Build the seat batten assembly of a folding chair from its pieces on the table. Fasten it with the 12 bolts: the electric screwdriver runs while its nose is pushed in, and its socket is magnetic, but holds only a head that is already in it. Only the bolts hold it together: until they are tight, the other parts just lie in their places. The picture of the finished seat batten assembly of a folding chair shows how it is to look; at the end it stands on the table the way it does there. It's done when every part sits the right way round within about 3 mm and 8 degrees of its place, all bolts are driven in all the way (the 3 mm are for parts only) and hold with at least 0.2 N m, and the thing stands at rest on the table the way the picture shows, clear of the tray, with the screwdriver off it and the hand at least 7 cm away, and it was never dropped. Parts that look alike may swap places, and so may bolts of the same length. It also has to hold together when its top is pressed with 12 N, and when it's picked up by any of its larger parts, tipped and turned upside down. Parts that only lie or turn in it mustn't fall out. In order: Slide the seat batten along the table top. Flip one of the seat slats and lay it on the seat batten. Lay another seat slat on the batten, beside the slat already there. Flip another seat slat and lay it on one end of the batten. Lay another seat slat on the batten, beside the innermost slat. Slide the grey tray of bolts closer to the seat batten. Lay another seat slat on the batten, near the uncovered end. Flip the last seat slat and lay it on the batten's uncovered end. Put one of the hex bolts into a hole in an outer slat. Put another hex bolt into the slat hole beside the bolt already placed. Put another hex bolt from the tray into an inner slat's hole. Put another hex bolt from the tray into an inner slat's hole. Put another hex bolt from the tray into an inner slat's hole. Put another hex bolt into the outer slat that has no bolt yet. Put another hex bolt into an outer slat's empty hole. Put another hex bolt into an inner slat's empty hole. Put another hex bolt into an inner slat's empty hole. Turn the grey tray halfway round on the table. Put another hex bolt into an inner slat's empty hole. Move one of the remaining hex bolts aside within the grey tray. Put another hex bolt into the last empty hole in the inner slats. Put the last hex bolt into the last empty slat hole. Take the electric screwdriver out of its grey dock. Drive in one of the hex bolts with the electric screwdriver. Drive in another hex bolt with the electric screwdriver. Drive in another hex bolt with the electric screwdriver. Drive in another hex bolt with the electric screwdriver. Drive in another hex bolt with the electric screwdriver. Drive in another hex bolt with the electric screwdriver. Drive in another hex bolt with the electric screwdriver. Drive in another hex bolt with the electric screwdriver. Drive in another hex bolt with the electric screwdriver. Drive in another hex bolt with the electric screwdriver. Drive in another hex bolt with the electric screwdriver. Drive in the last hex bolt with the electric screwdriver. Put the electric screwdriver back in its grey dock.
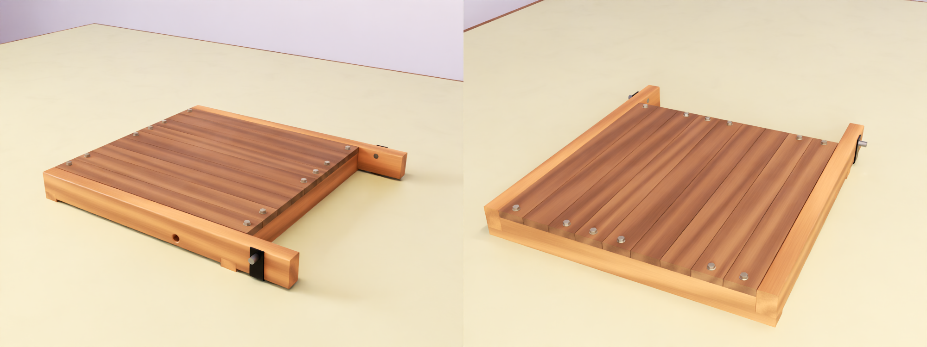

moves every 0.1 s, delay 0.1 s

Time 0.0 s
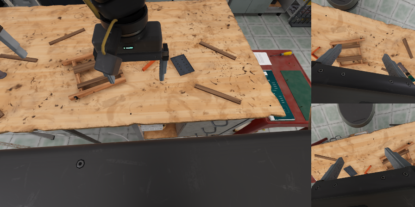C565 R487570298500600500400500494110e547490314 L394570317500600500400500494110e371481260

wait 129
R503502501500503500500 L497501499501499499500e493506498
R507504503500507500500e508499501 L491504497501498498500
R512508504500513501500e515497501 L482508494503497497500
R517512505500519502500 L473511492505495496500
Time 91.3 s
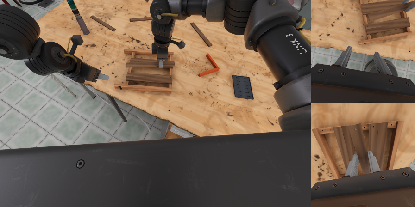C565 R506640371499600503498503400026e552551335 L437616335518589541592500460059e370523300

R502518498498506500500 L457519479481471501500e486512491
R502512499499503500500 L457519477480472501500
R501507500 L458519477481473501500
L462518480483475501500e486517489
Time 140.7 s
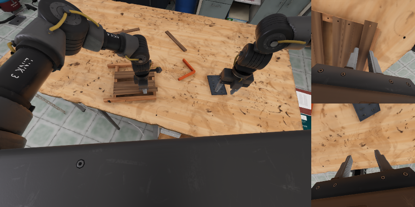C565 R580639329500600499598500480060e630547307 L484668349501600499507499400026e440558328

hold
hold
hold
hold
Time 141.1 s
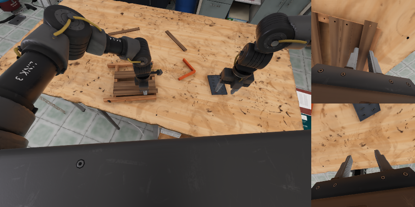C565 R580638329500600499598500480060e631546307 L484669349500600500506500400026e441560327

L500500500
hold
hold
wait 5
L497502500502500500500
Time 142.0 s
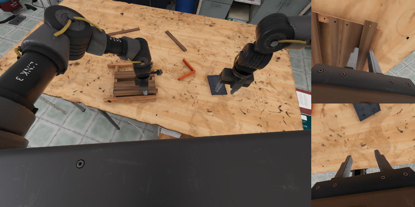C565 R580638329500600499598500480060e631546307 L484669349500600500506500400026e441561327

L495505501506500500500e491507499
L493508500508500501500
L494508500507500501500e490511499
L496508499505500500500
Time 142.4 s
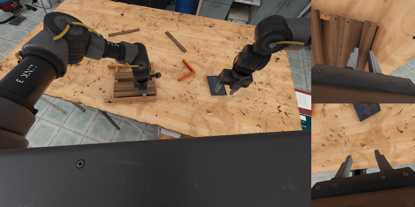C565 R580639329500600499598500480060e631547307 L482673349499600508506508401026e438564327

L498505499
L500503498
L499503497
L500503496
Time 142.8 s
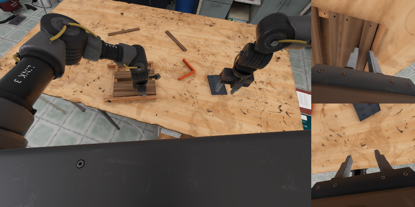C565 R580638329500600499598500480060e631546307 L481673349499599512506512401026e436565327

L500503495
hold
hold
L500503495497500500500
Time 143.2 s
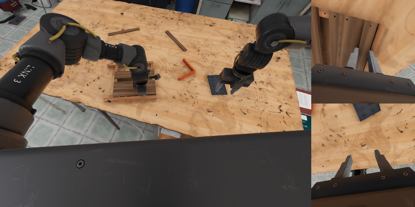C565 R580638329500600499598500480060e631546307 L481673349499599512506512401026e436565327

L499503496496500500500
L499503497495500500500
L500502497495500500500
L500503498494500500500
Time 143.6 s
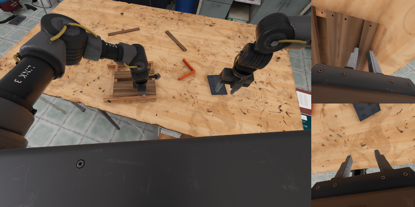C565 R580638329500600499598500480060e631546307 L481673348499600507507507400026e436565327

L499503499494500500500
L499502499496500500500
L499501499498500500500
L500501499499500500500
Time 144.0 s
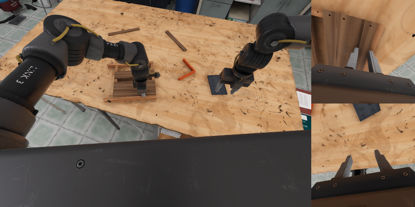C565 R580638329500600499598500480060e631546307 L481673348500600500506500400026e437566327

L500501499499500500500
hold
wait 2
L500501499499500500515
L500501499499500500510
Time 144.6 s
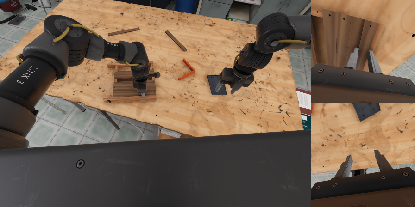C565 R580638329500600499598500480060e631546307 L481673348500600499506499400031e437566327

hold
hold
L499501501
hold
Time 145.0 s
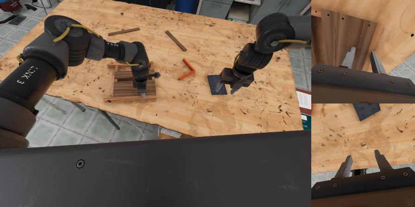C565 R580638329500600499598500480060e631546307 L481673348500600499506499400041e437566327

L499501501500500500505
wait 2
L500498500
L499495500
L495493500
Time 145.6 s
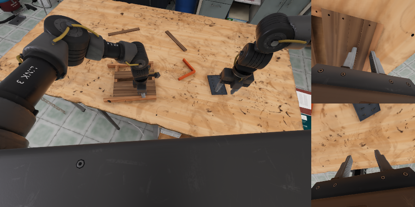C565 R580638329500600499598500480060e631546307 L481673348500600499506499400036e437565327

L491493500
L493495500
hold
hold
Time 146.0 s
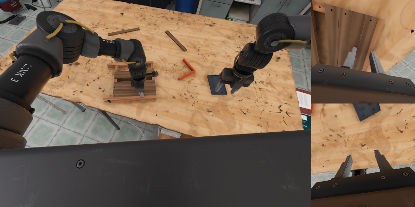C565 R580638329500600499598500480060e631546307 L478670348500600499506499400036e434563327

L501500500500500500464
hold
hold
hold
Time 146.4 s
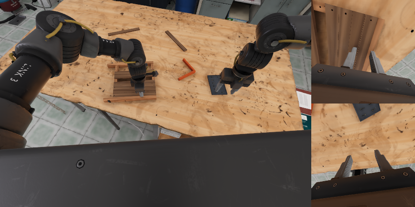C565 R580638329500600499598500480060e631546307 L479670348500600499506499400026e434563327

hold
hold
L500501500
L499504500
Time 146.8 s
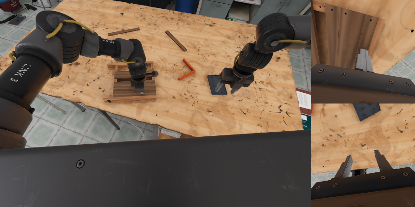C565 R580638329500600499598500480060e631546307 L479670348500600499506499400000e434563327

L499508500
L499508500
L500507500
hold
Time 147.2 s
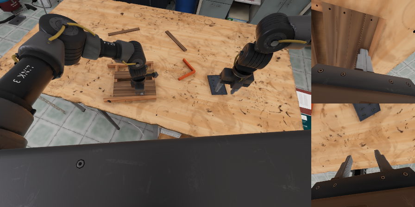C565 R580638329500600499598500480060e631546307 L478673348500600499506499400000e435565327

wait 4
R500500500
hold
hold
hold
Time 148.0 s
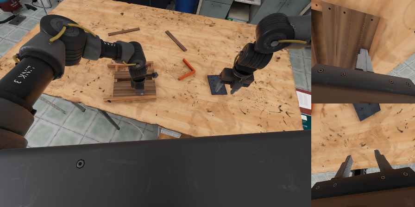C565 R580638329500600499598500480060e631546307 L478673348500600500506500400000e435566327

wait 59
R503500503501500500500 L500500499
R509500507502500500500 L500497500
R518499512505499499500e511496489 L497490499500498500500
R528497516508498499500 L492482497500495500500
R536495521511497499500 L485477494500489500500
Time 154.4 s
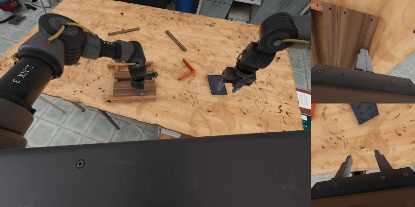C565 R584638332501600502598500481060e633546304 L478672347500600499507499400000e434564327

R542495527512497499500 L477476491500483500500
R546495530513496499500 L467476489500477500500
R547497531514496499500 L458476486500472500500
R546497530514496499500e519503468 L456476484500469500500
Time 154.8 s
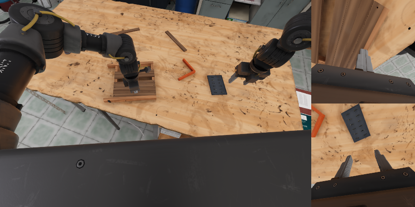C565 R600636343501598519599501485060e642546293 L469662344500600500530500405000e421558327

R547495531515497498500 L456476482499468500500
R547493531515497498500 L457476482499468500500
R547492531514496499500 L457477481499468500500
R548491532514496499500 L457478480499468500500e455485480
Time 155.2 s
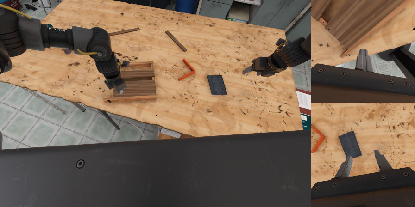C565 R620634355502593538600502491060e649548280 L451652338500600500568500427000e400553322

R547491532515496499500 L457479480500468500500
R547493531515496499500 L456480480500468501500
R547494531514496499500 L455480481499468501500
R542493530513497499500 L456479483499469500500
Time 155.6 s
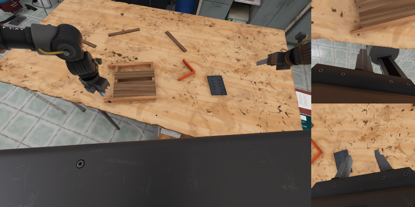C565 R643631370500582557600501498060e652551273 L430643328500600501596500471000e376547310

R537494527512497499500 L456478484499468500500
R527495521510497499500 L459480485499470500500
R518496514507498499500 L463482486500474500500e472484468
R510497507504499500500 L472486489500481500500
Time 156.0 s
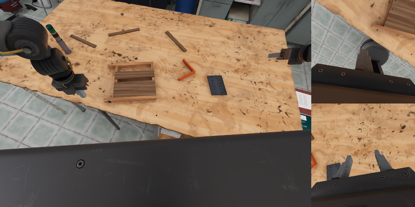C565 R657629379499573569600500502060e651553274 L413634322500600500599500515000e361541295

L483490492500487500500e490486485
L491494495499492501500
hold
hold
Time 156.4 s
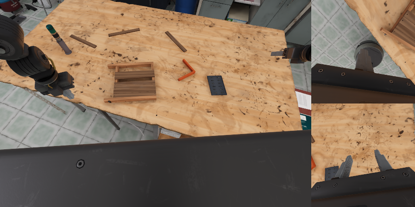C565 R659629381498571570600500502060e651553275 L406631319500600500595500532000e358538291

hold
hold
hold
R499500501 L499500499 B500500503
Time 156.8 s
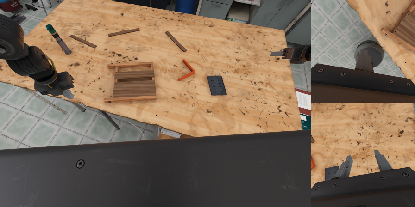C565 R659629381498571570600500502060e651553275 L406631319500600500595500532000e358538291

R494500507500499500500 L496500497500499500500 B500500513
R483500517500497500500 L490500491500497500500 B500500528
R469499527500495500500 L482501483500495499500 B500500543
R461498532500494499500 L478502479500494499500 B500500555
